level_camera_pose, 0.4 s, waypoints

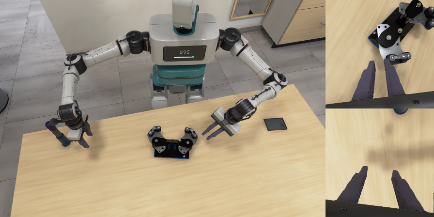R -376 965 441, 0 100 0, 7 0 100, 55. L 211 966 466, -45 89 -5, -68 -31 67, 20. Base. Camera 1114, -1 84 54, 100 1 0
R406741360500600500507500600055 L553741366455589495432469567020 B500500500

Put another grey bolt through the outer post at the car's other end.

L576742369462592506423464553022
